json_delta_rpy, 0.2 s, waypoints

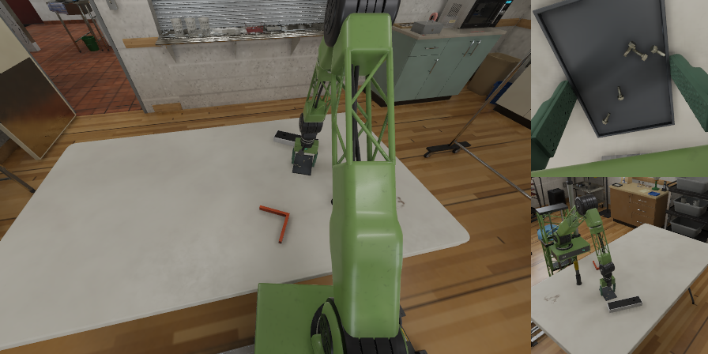R 790 25 13, 0 0 -100, 19 98 0, 96. Base. Head 2 48. Camera 19 197 746, 67 2 -74, 3 -100 0

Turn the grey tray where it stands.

{"arm": {"position": {"x": 0.2, "y": 0.1, "z": 0.3}, "rotation": {"roll": 0.1, "pitch": 0.0, "yaw": 0.1}, "grip": 0.83}, "base": {"forward": 0.0, "left": 0.1, "turn_left": 0.0}}
